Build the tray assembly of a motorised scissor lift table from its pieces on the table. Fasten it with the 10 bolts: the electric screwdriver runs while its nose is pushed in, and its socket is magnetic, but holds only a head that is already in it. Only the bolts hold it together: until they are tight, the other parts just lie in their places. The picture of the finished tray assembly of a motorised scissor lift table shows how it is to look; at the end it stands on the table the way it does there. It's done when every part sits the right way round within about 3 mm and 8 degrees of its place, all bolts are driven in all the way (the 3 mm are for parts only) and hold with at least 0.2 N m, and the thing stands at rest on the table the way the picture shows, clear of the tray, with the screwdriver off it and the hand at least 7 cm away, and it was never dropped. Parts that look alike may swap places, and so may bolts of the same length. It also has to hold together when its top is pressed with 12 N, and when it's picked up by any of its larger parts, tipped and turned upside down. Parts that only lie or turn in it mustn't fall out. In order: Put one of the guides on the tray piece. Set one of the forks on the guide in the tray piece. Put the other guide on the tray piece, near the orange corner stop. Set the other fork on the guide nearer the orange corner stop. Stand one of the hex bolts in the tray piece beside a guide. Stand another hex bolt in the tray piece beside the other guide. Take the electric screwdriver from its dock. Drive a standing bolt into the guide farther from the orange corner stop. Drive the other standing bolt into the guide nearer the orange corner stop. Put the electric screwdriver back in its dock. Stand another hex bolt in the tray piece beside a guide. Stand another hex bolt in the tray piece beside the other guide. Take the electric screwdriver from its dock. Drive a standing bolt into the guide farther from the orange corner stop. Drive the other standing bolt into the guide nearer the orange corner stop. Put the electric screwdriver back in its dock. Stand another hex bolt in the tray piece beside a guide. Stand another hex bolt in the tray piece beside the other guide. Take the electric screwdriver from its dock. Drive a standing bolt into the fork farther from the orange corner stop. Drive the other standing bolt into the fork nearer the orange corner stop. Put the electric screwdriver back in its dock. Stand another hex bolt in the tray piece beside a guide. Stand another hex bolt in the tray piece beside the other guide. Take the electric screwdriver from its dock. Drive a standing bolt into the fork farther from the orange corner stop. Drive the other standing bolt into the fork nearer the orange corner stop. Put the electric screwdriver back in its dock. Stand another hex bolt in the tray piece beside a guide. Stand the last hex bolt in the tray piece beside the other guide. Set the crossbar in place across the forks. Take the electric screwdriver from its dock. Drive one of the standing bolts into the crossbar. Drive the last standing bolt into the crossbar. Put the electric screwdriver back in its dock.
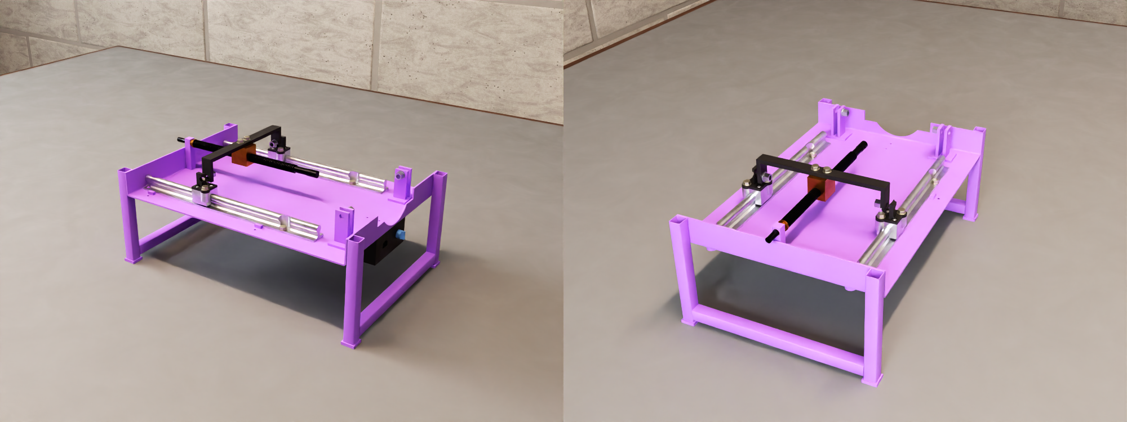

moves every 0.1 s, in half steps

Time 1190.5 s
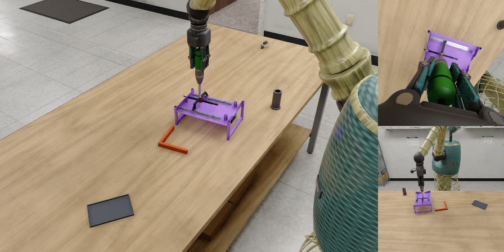C538 R508667569501600503588501453034e543539476

R499506499
hold
hold
R500506500
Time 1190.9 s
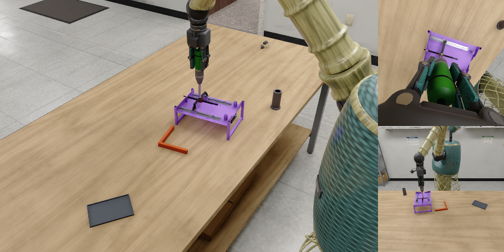C538 R508667568501600503588500453034e542539476

hold
hold
hold
hold
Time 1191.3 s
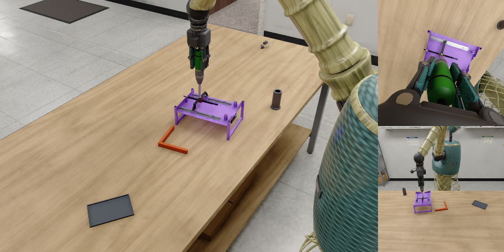C538 R508667569501600503588501453034e542539477

hold
R500506500
hold
hold
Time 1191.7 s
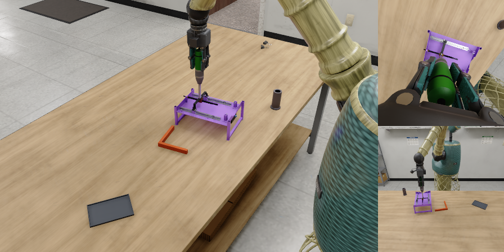C538 R508668569501600502588501453034e542539477

R500506497
hold
R500506500
hold
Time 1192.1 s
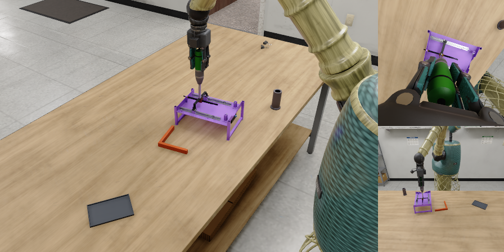C538 R508668568501600503588501453034e542539476

hold
hold
R500506497
hold
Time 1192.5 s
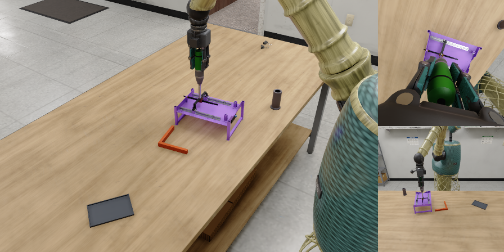C538 R508668568501600503588501453034e542539477

hold
R500506500
hold
hold
